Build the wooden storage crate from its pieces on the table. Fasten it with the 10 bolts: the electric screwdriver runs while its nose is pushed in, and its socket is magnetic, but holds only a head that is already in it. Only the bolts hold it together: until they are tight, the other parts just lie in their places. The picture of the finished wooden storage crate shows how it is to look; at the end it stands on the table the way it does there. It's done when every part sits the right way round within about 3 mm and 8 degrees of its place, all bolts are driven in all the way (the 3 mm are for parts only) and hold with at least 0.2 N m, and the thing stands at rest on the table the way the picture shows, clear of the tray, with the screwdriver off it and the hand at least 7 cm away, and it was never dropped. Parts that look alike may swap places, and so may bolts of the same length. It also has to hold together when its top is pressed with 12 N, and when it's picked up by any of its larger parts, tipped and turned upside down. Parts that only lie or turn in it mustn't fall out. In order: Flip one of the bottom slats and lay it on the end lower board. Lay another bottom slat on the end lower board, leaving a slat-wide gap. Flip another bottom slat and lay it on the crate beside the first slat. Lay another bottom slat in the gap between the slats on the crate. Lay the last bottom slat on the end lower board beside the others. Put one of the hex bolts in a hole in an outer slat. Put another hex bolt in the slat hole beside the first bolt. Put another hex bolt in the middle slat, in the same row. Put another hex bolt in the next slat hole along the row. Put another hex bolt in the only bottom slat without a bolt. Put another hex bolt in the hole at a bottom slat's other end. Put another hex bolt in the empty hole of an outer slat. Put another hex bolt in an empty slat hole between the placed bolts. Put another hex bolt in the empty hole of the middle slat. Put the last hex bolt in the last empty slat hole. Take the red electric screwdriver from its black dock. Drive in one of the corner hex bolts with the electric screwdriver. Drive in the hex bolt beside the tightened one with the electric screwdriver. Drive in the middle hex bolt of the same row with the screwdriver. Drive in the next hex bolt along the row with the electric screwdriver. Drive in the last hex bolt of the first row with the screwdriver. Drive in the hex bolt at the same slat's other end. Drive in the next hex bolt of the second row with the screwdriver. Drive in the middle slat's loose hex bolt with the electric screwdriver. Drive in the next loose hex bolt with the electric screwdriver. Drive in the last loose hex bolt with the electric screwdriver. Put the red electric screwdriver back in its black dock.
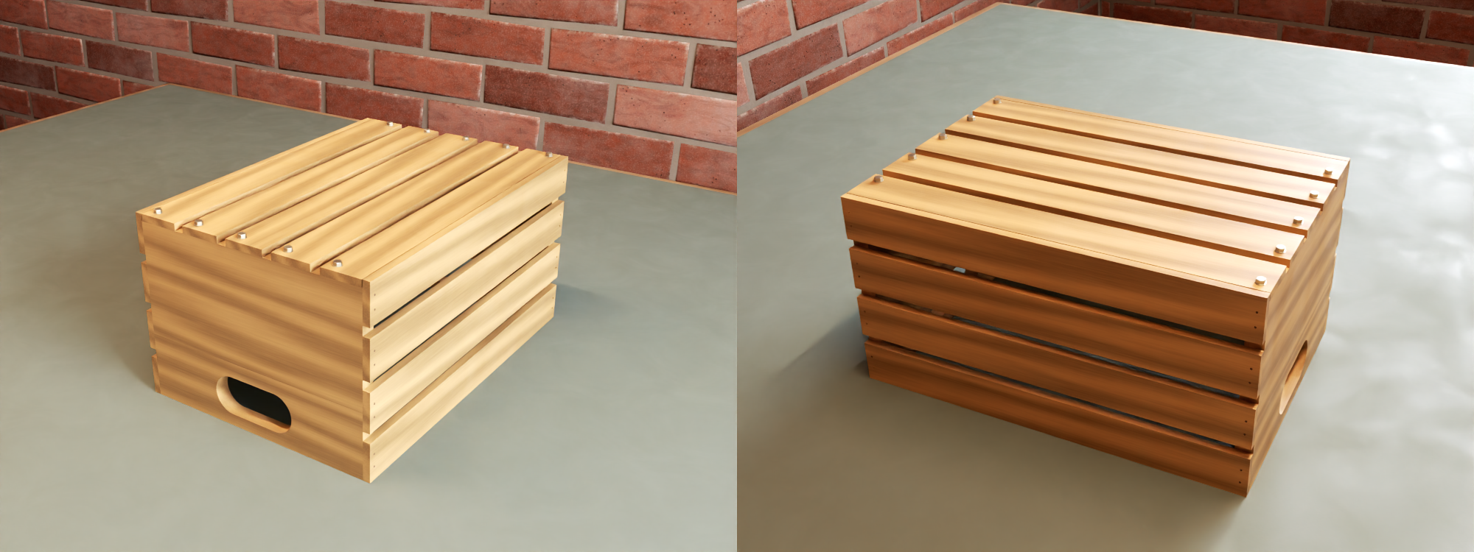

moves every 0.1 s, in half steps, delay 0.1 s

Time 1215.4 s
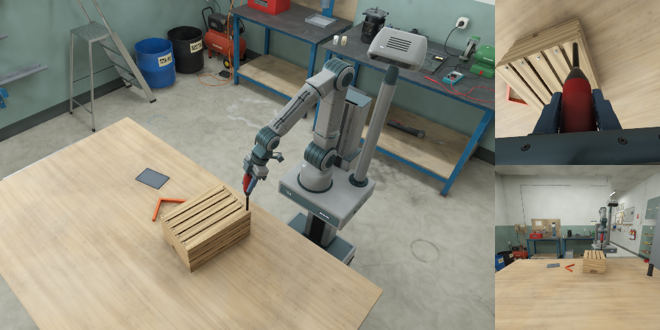C544 R501767496468594486540500408036e583673551

R500508500
hold
hold
hold
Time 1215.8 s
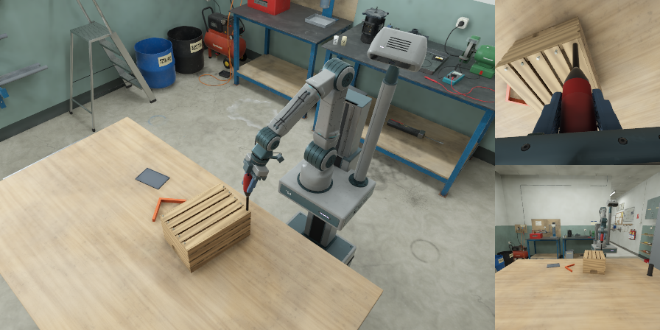C544 R501767496468594486540500408036e583673551

hold
hold
hold
hold
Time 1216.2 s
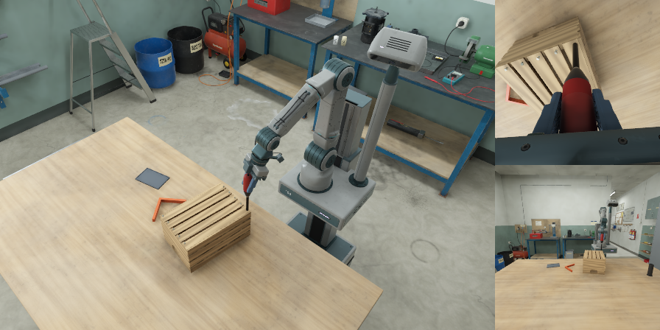C544 R501768496468594486540500408036e583673551

hold
hold
hold
R501508501
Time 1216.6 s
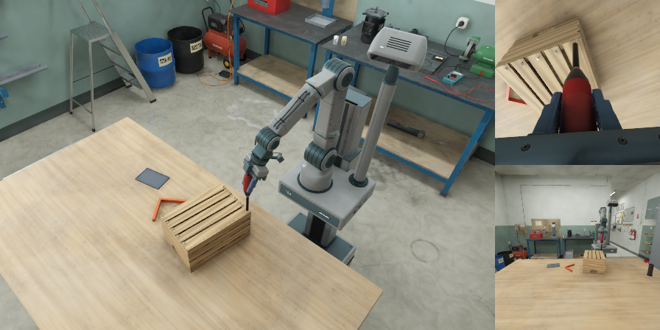C544 R501768496468594486540500408036e583673551

R500508500
hold
hold
R500508500
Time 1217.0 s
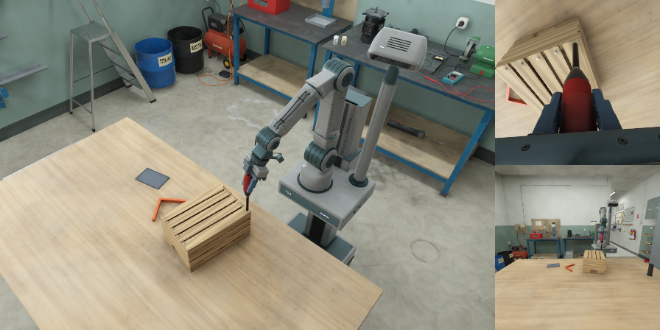C544 R501768496468594486540500408036e583673551

hold
hold
hold
R501508501
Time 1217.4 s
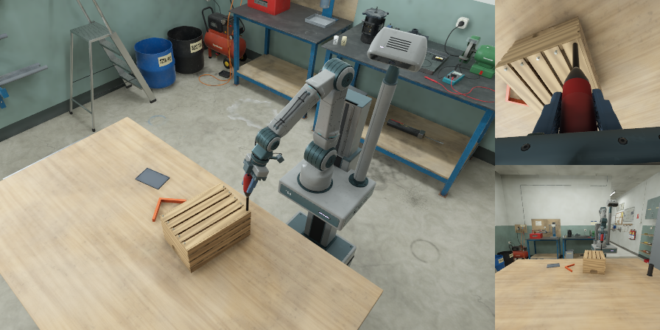C544 R501768496468594486540500408036e583673551

hold
R500508500
hold
hold
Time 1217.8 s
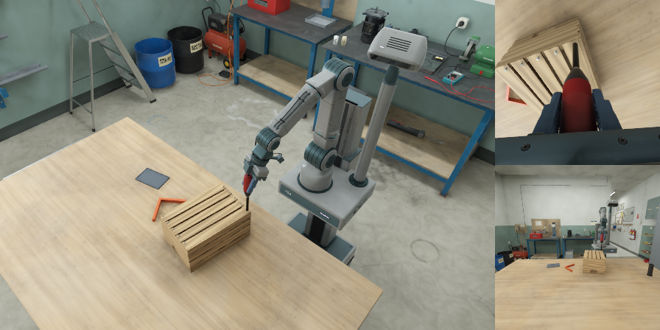C544 R501768496468594486540500408036e583673551

hold
hold
R500508500
hold
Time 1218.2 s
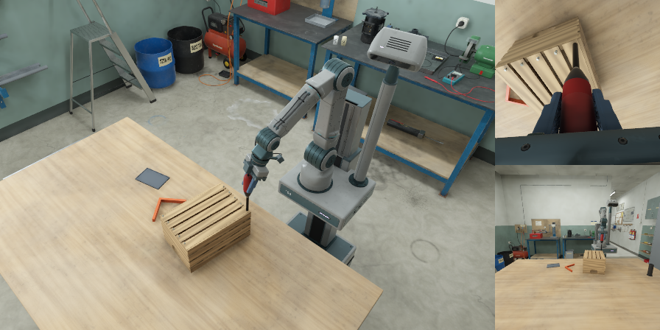C544 R501768496468594486540500408036e583673551

hold
R500508500
hold
hold
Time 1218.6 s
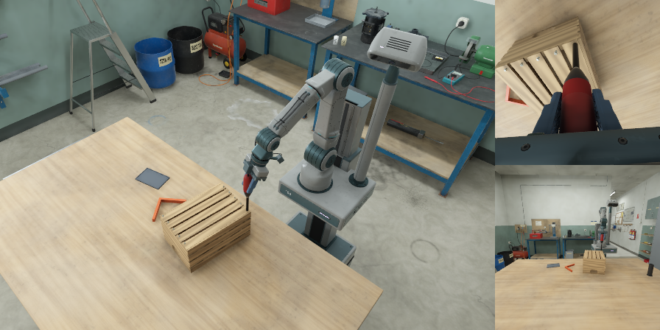C544 R501768496468594486540500408036e583673551

hold
hold
R500508500
hold
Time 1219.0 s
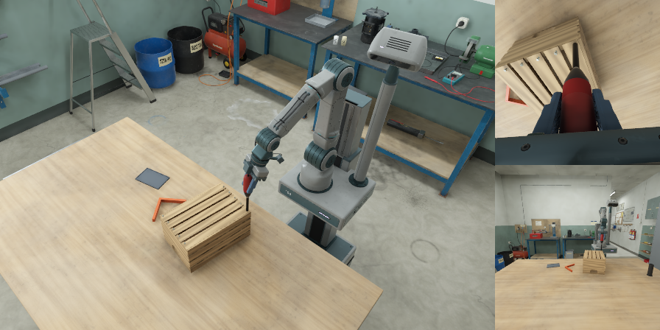C544 R501768496468594486540500408036e583673551

hold
hold
hold
hold
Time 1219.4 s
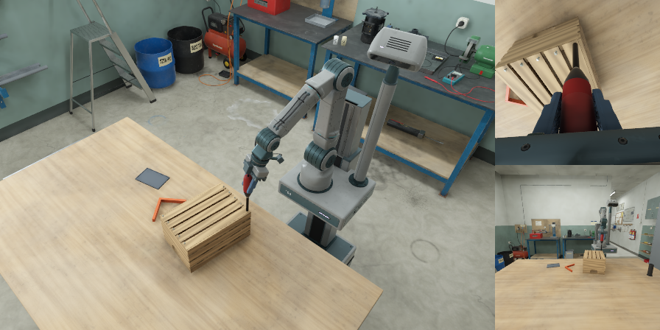C544 R501769496468594486541500409036e583673551

hold
hold
hold
hold
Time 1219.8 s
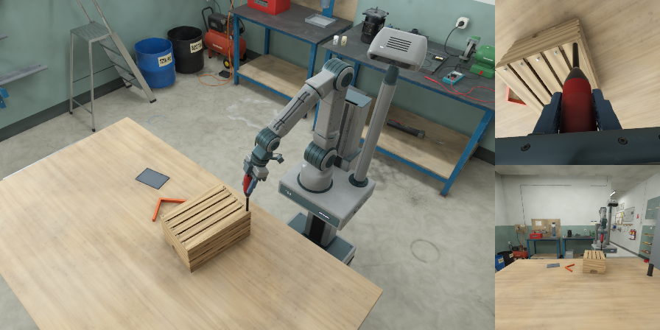C544 R501769496468594486540500408036e583673551

hold
hold
hold
hold
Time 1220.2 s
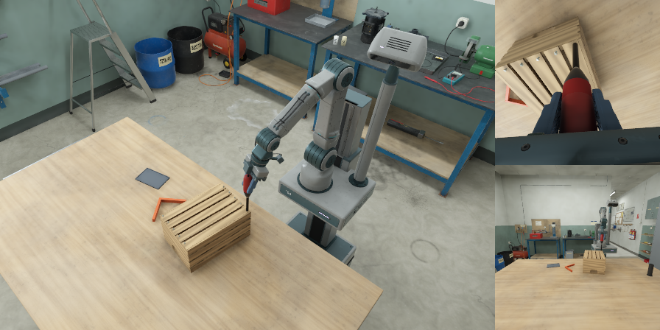C544 R501769496468594486540500408036e583673551

hold
hold
hold
hold
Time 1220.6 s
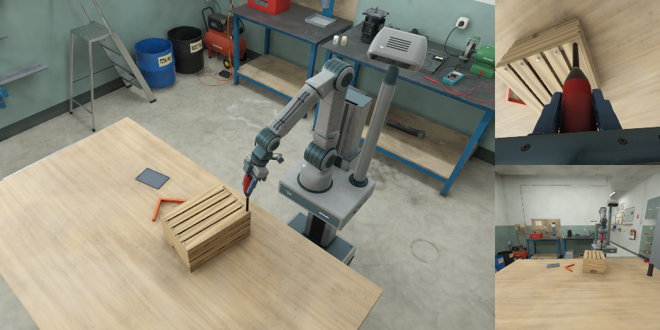C544 R501769496468594486540500408036e583673551

hold
hold
hold
hold
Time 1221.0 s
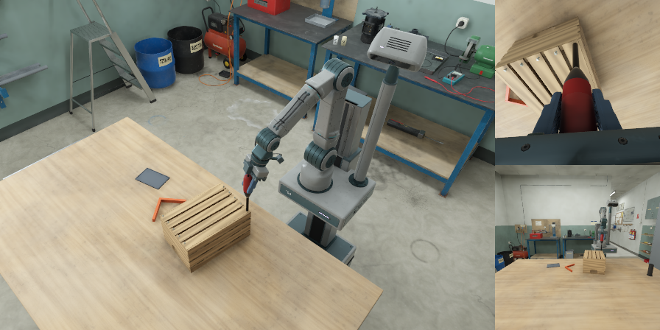C544 R501769496468594486540500408036e583673551

hold
hold
hold
hold
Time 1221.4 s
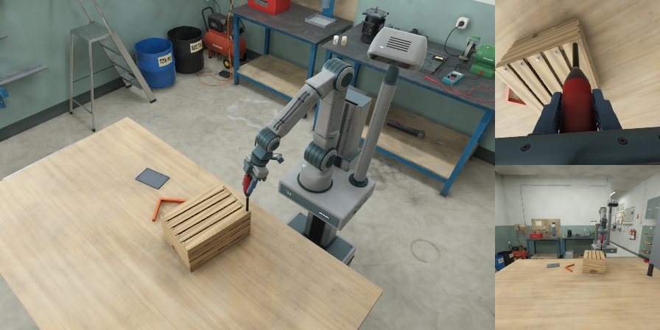C544 R501769496468594486540500408036e583673551

hold
hold
hold
hold
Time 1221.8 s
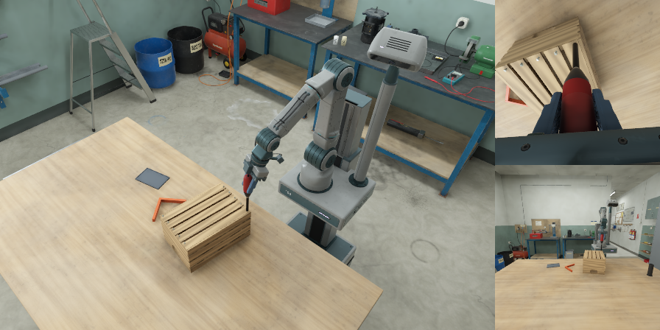C544 R501769496468594486540500408036e583673551

hold
hold
hold
hold
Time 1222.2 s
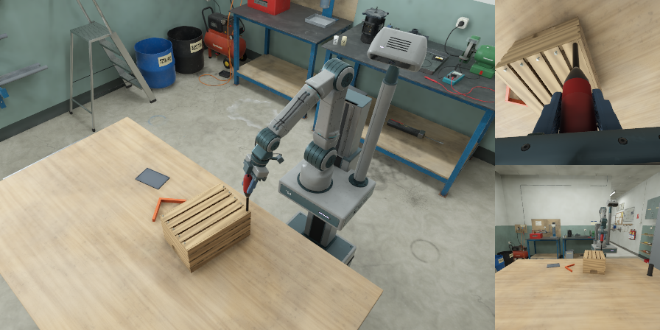C544 R501769496468594486540500408036e583673551

hold
hold
hold
hold
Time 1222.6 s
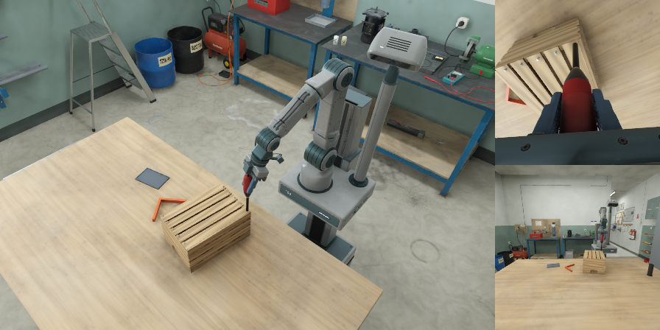C544 R501769496468594486540500408036e583673551

hold
hold
hold
hold
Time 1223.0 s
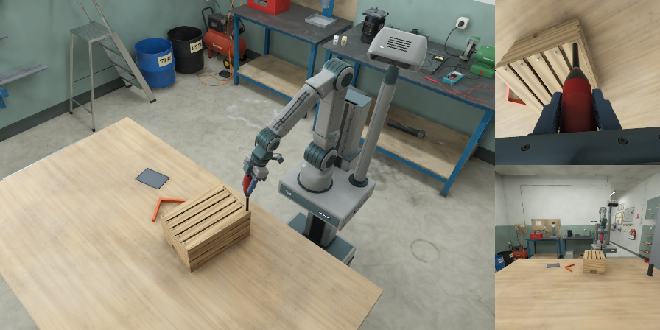C544 R501769496468594486540500408036e583673551

hold
hold
hold
hold
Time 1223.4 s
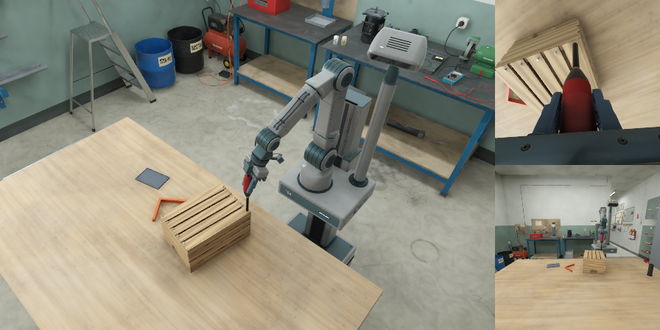C544 R501769496468594486540500408036e583673551

hold
hold
hold
hold
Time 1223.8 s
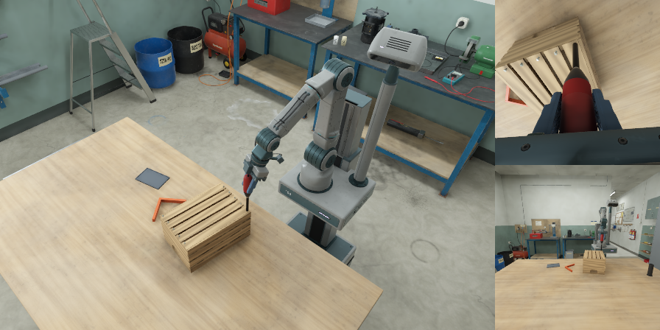C544 R501769496468594486540500408036e583673551

hold
hold
hold
hold
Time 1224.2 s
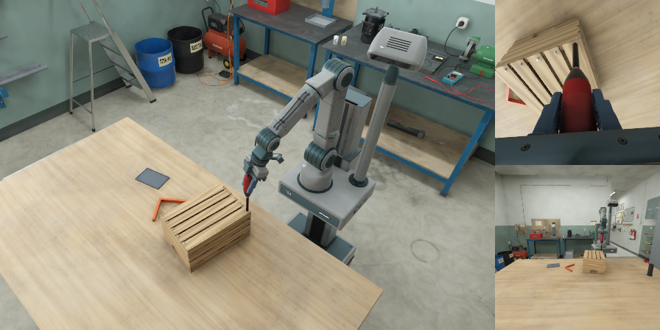C544 R501769496468594486540500408036e583673551

hold
hold
R500500500
R501478501
R500460503
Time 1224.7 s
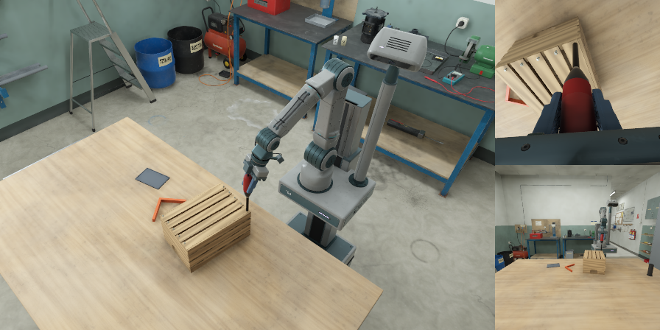C544 R501767496469594486540500408036e583673552

R493464510
R482480522
R471498533
R469504536
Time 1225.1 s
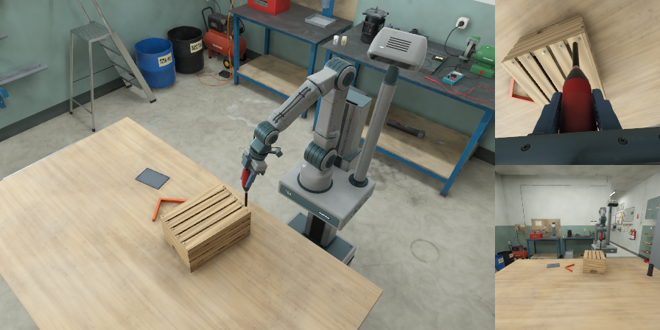C544 R497763501469594486540500408036e584673553

R474504531
R481502520
R490500510
hold
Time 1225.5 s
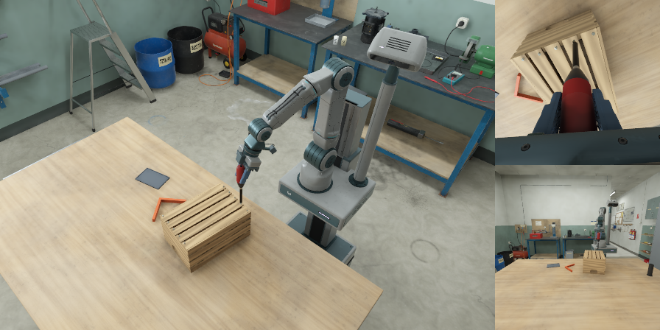C544 R494764505469594486540500408036e583673552

hold
hold
hold
hold
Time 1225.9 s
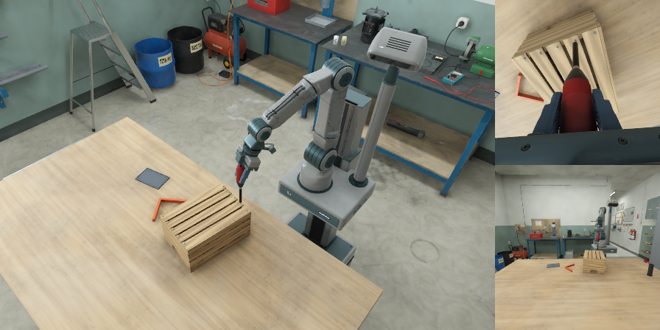C544 R494764505469594486540500408036e583673552

hold
hold
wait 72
R501500501
R501504501
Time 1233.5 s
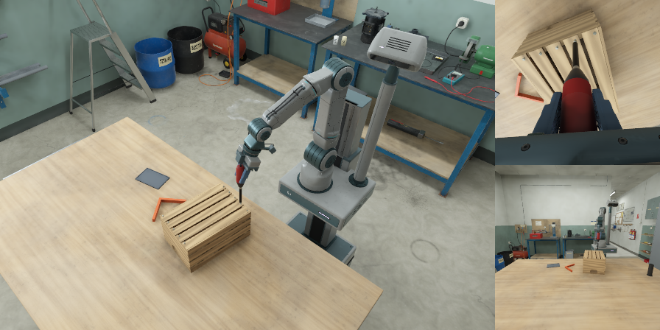C544 R494764505469594486540500408036e583673552

R501508501
R501508501
R503508500
R503508500
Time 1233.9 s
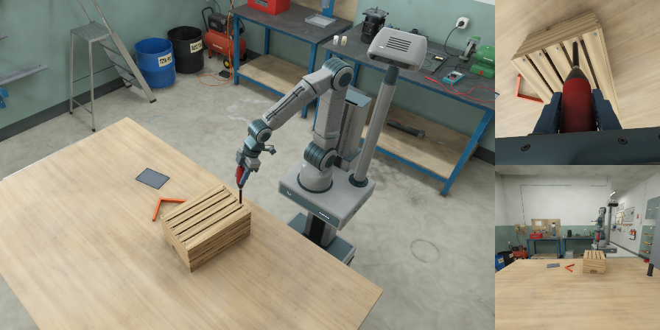C544 R494766505469594486540500408036e582673552

R501508499
R501510499
R501512499499500499500
R501510501
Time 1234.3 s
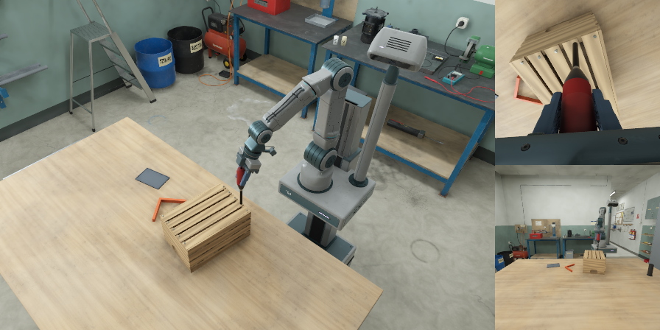C544 R495767505469594486540500408036e582673551

R501510501
R501510499
hold
hold
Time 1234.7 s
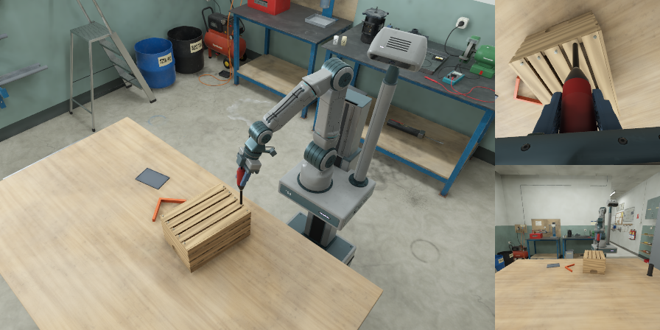C544 R495767505468594486540500408036e582673551

hold
hold
hold
R501508501
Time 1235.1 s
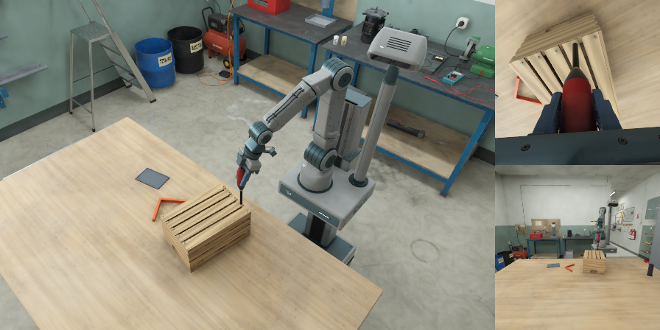C544 R495767505468594486540500408036e582673551

hold
hold
hold
R500508500
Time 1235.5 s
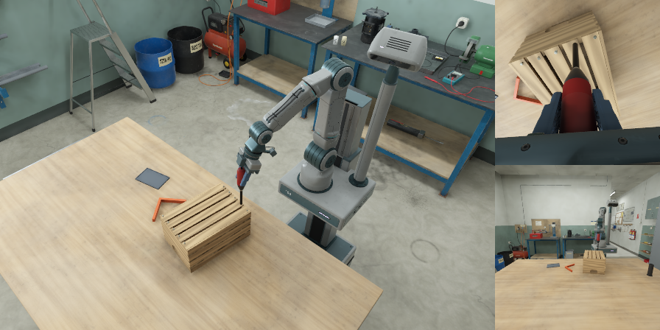C544 R495768505468594486540500408036e582673551

hold
hold
hold
hold
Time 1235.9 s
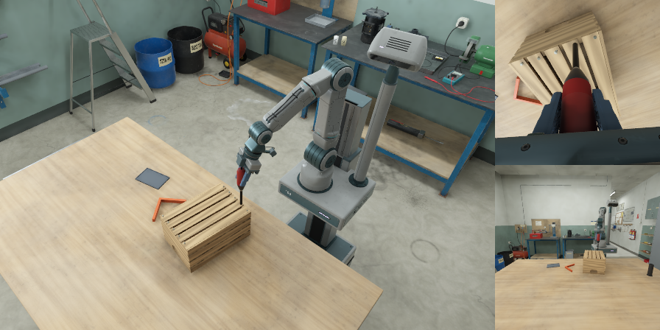C544 R495768505468594486540500408036e582673551

hold
hold
hold
R500508500
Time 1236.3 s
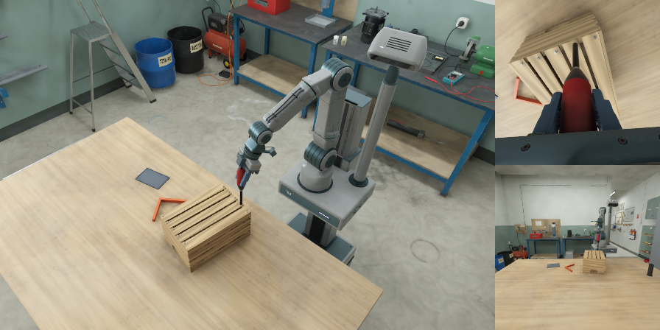C544 R495768505468594486540500408036e582673551

hold
R501508499
hold
R501508499
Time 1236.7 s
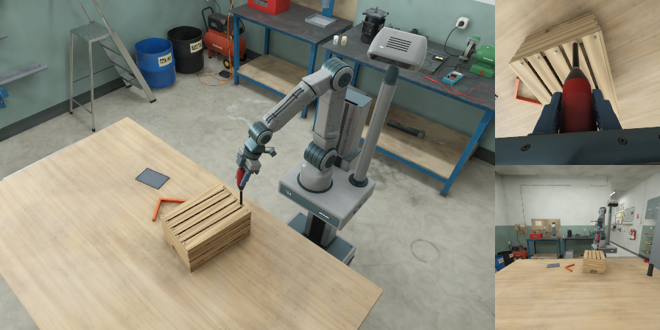C544 R495768505468594486540500408036e582673551

R500510500
hold
hold
hold
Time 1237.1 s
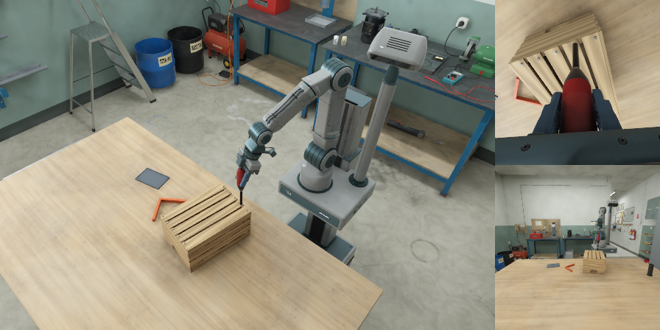C544 R495768505468594486540500408036e582673551

hold
hold
hold
hold
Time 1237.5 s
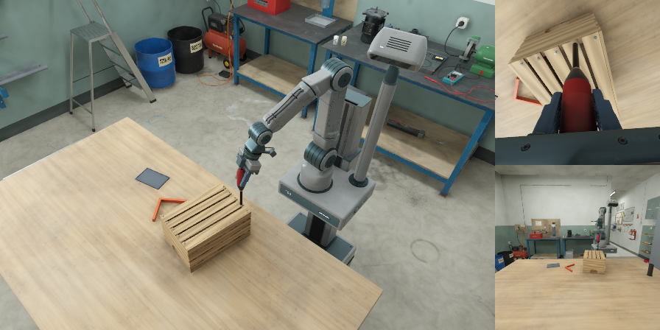C544 R495768505468594486540500408036e582673551

hold
hold
hold
hold
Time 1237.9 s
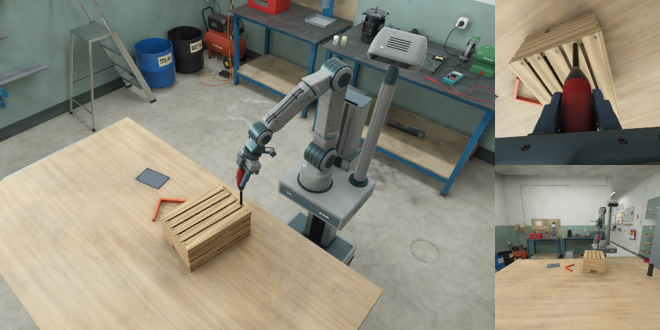C544 R495768505469594486540500408036e582673551

R500508500
hold
hold
hold
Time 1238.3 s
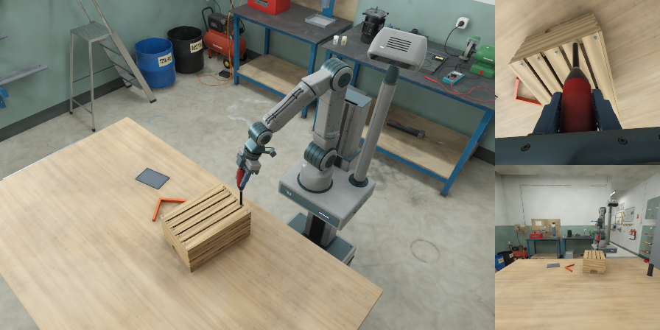C544 R495768505469594486540500408036e581673551

hold
hold
hold
hold
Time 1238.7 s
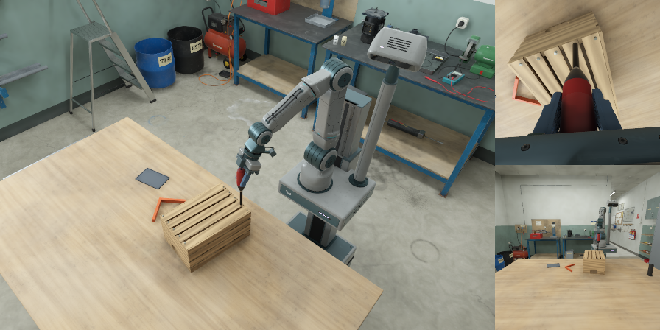C544 R495768505469594486540500408036e581673551

hold
hold
hold
hold
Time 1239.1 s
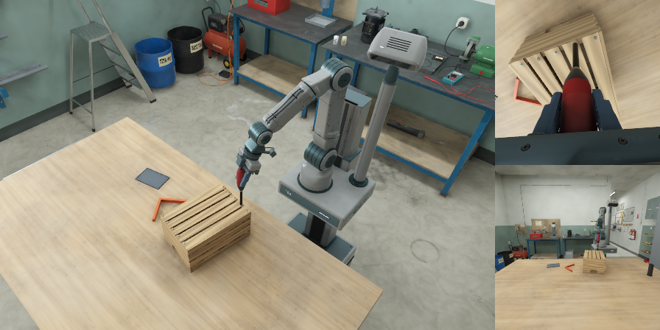C544 R495768505469594486540500408036e581673551

hold
hold
hold
hold
hold
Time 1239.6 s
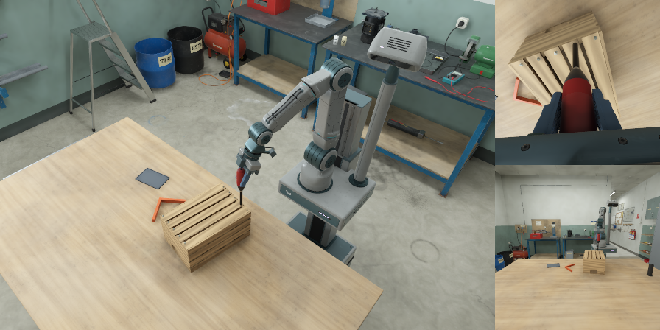C544 R495768505469594486540500408036e581673551

hold
hold
hold
hold
hold
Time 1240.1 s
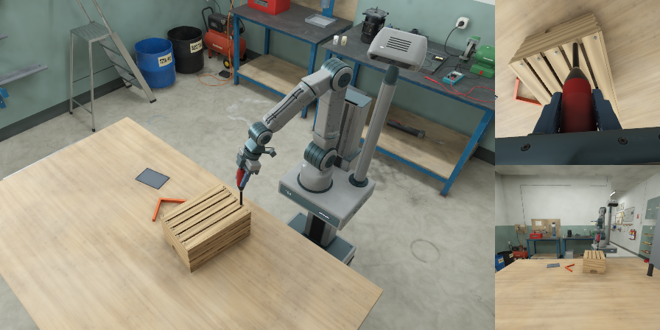C544 R495768505469594486540500408036e581673551

hold
hold
hold
hold
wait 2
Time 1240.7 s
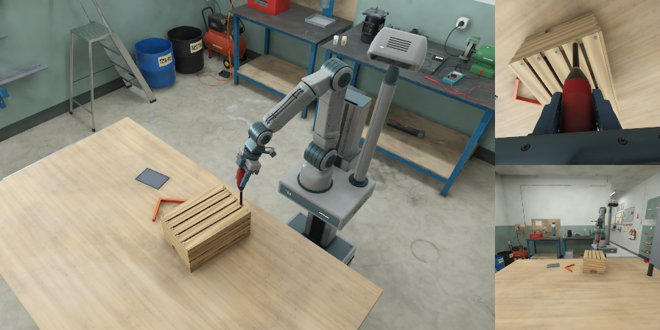C544 R495768505469594486540500408036e581673551

hold
R500504500
R500484500
R499462501
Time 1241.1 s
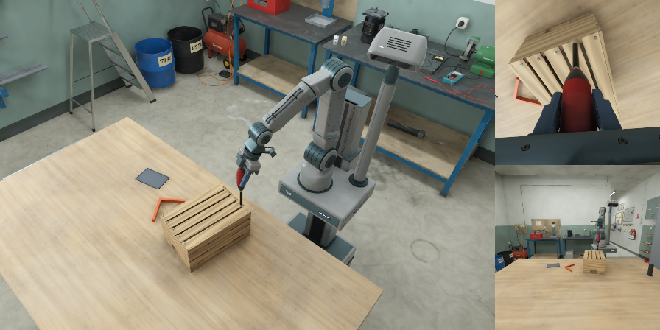C544 R495767505469594486540500408036e582673551

R495462509
R488478519
R477498528
R470504535
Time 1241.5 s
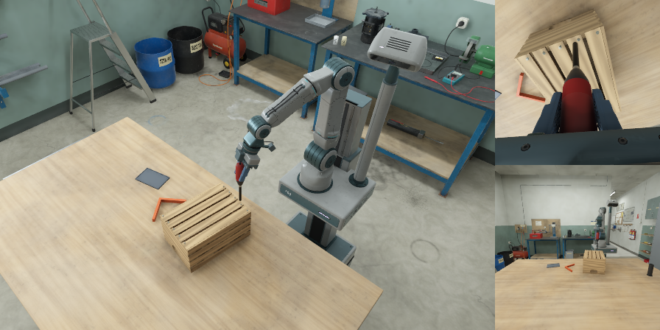C544 R492763508469594486540499408036e583673552

R474504533
R481502526501500501500
R491500513
hold
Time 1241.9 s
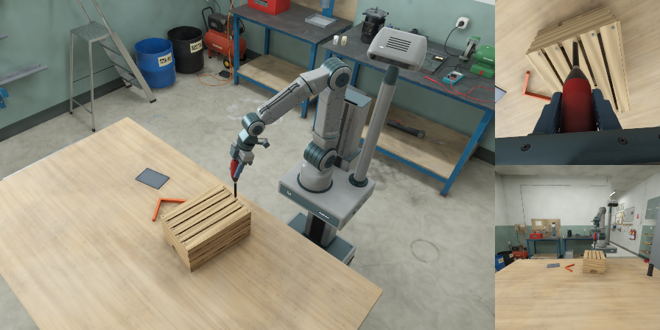C544 R488764513469594486540500408036e581673552

hold
hold
hold
hold
